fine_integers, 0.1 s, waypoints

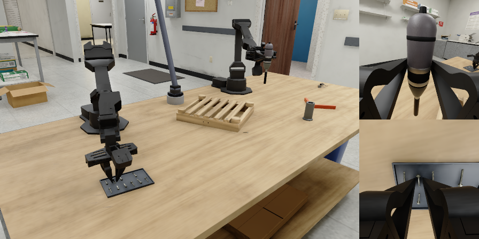R 506 -651 15, -1 0 -100, 13 99 0, 12. L 453 194 297, 82 -57 1, -57 -82 0, 35. Camera 1199 -960 512, -71 59 -37, 64 77 0
50645,-65132,1502,-2021,-31275,-50,1232,45270,19437,29678,18684,-5807,18854,3505

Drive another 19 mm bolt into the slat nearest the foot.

50644,-65132,1502,-2229,-31316,-46,0,45291,19410,29637,18656,-5886,18776,2525
